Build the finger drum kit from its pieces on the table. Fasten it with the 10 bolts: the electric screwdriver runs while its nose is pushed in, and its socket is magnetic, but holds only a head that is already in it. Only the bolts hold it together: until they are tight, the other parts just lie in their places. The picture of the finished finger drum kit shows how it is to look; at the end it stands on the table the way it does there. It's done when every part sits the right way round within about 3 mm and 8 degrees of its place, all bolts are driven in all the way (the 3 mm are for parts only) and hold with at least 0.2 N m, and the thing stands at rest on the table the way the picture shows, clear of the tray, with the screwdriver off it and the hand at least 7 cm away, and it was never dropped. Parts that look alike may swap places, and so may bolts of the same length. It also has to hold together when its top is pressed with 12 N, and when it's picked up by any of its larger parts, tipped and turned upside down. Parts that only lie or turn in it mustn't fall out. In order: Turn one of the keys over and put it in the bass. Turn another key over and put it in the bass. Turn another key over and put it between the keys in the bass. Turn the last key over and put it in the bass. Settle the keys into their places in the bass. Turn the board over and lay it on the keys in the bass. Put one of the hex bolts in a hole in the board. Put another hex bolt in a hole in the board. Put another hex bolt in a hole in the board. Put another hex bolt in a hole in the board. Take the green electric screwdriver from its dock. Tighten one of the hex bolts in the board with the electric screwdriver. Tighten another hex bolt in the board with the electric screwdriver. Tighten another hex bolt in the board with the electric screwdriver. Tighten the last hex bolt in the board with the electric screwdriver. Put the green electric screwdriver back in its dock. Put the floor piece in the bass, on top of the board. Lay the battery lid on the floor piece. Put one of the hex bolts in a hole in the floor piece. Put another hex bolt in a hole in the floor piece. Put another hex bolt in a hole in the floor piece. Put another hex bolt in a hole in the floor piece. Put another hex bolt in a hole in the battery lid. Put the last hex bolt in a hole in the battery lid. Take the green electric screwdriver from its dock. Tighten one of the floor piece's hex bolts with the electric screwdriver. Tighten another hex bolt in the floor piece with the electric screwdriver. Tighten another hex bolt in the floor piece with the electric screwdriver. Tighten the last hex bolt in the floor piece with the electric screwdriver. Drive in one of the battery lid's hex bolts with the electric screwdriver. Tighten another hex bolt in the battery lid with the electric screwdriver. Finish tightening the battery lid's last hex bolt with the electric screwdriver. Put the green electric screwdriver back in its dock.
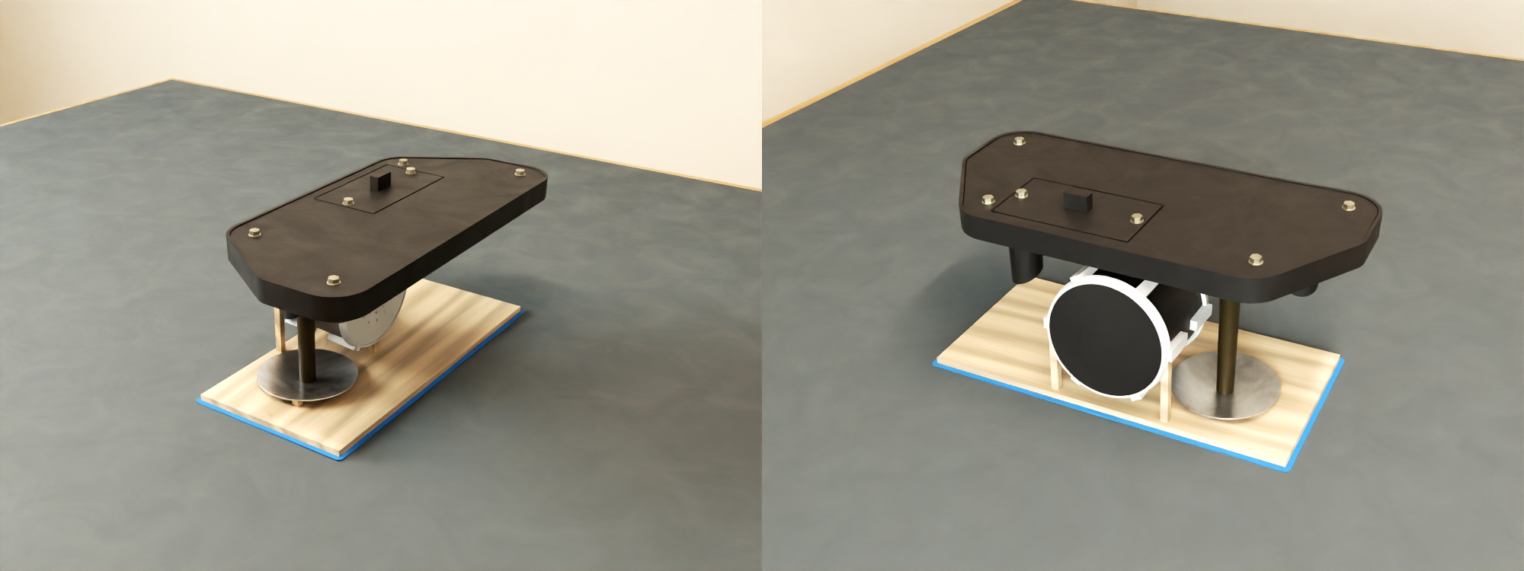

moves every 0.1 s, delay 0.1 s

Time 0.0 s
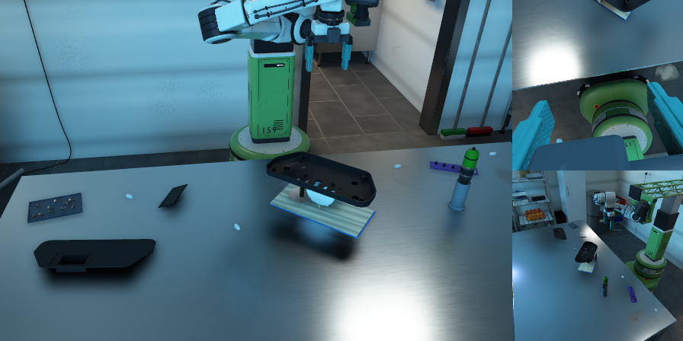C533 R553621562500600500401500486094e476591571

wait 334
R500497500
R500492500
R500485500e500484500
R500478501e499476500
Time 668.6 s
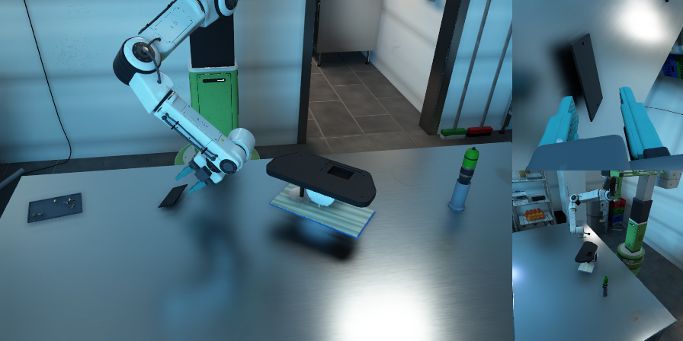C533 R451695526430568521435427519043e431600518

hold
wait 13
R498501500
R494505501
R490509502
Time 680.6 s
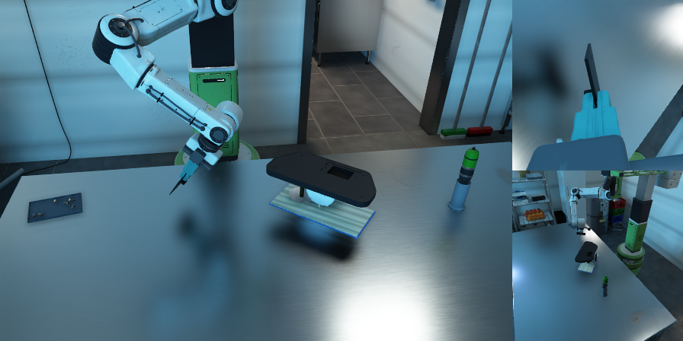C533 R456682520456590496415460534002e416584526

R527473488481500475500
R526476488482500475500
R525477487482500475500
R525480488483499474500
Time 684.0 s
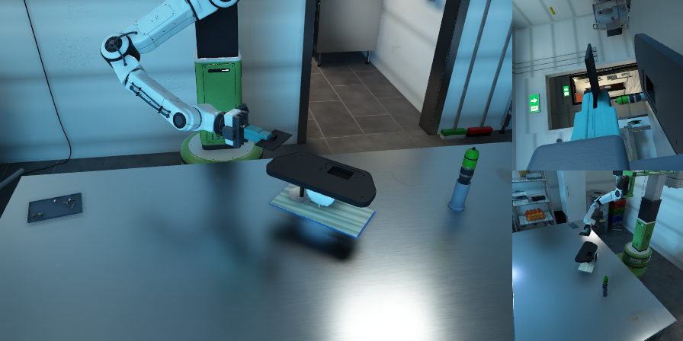C533 R513654525584499445500600499002e400620599

B476506500
hold
hold
hold
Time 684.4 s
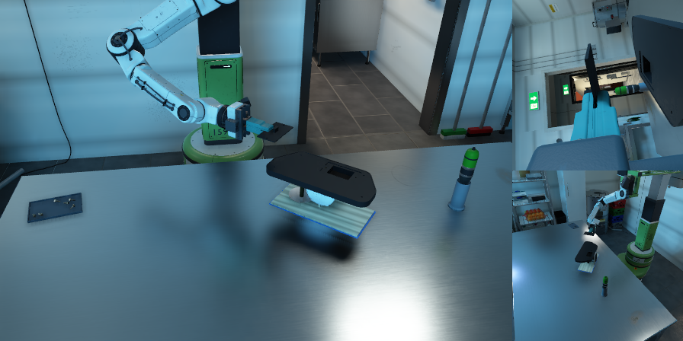C533 R514654531584500445500600500002e400620605

hold
hold
hold
hold
hold
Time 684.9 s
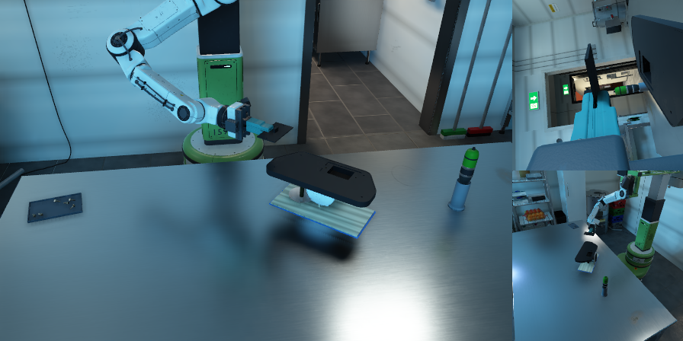C533 R514654531584500445500600499002e400620605

hold
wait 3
R500504500
R500509500
R500515500
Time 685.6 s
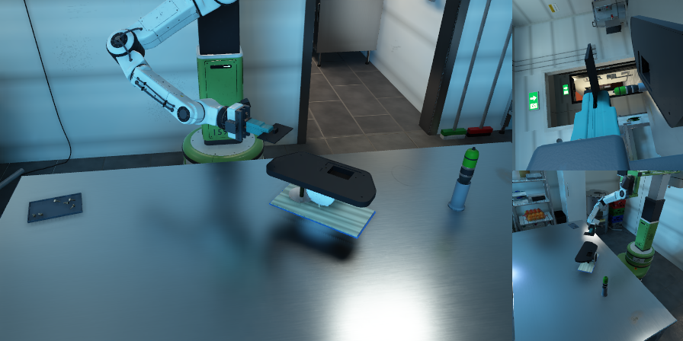C533 R514656531584499445500600499002e401621605

R499520500
R499524501
R499526501e507507494
R500523500
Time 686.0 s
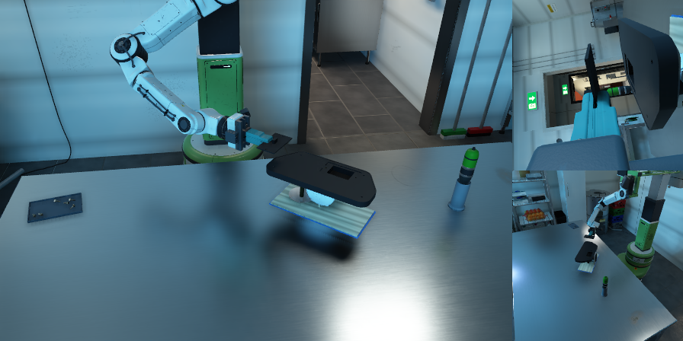C533 R514667531584500446500600499002e403624603

R500519499
R500514500
R500511500
R500506500
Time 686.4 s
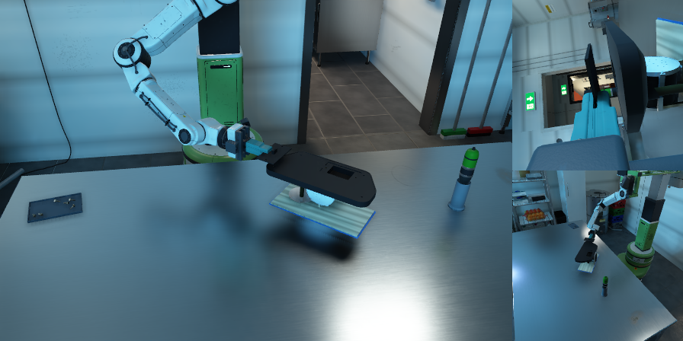C533 R514672531584499445500600499002e406627602

hold
hold
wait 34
R500500500
R500503499
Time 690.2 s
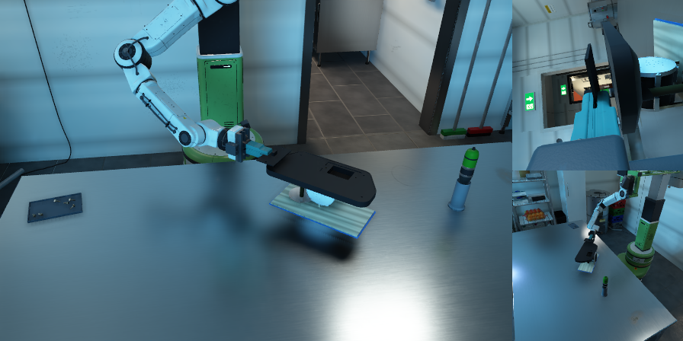C533 R513672531584500445500600499002e406627602

R500507498
R501508499501500500500
R501507500
R500506500
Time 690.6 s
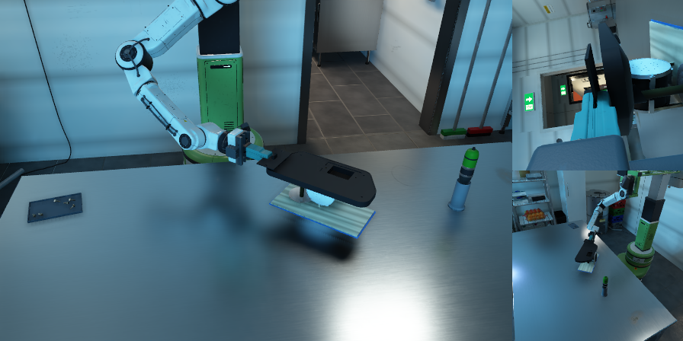C533 R514676531584500445500600500002e407628601

R500505500
R500503500
hold
hold
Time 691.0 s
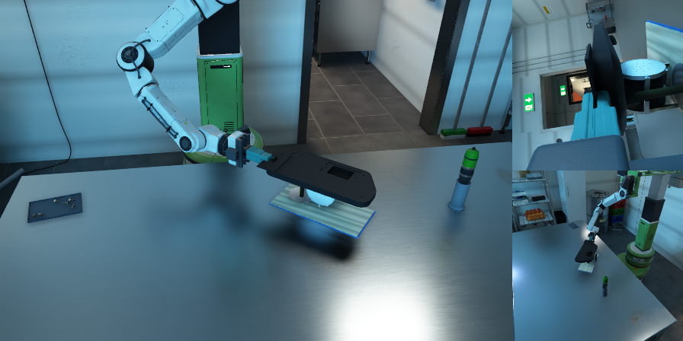C533 R514677530584500445500600500002e408629601

hold
hold
R500499500500500500514
R500499500500500500511
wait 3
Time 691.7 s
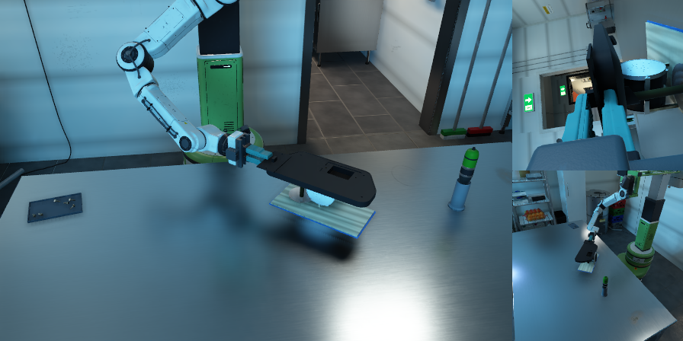C533 R514677530584500445500600500013e408629601

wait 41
R499500501
R494500504
R489498507500500501504
R486493509502500503500
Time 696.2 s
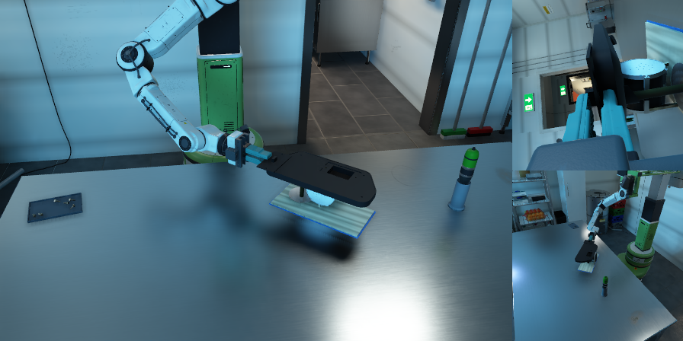C533 R512677531584500445500600500013e406628602

R488487507505500507511
R495481502509500513500
R503479498512500519515
R507483497514500522500
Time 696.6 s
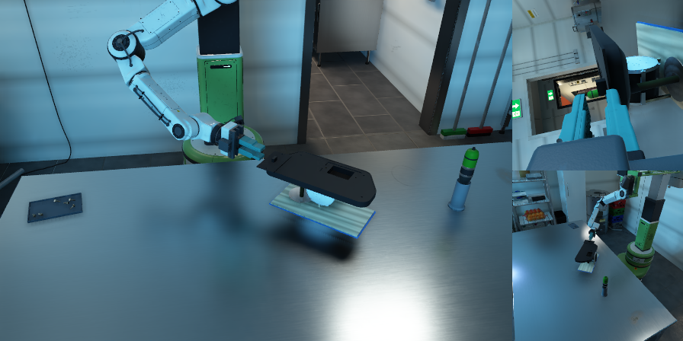C533 R509670533582522446482598512029e399614601

R506489497515500524505
R505492498516499524500
R505493498516500524500e514456455
R506493497516500524500e523452449
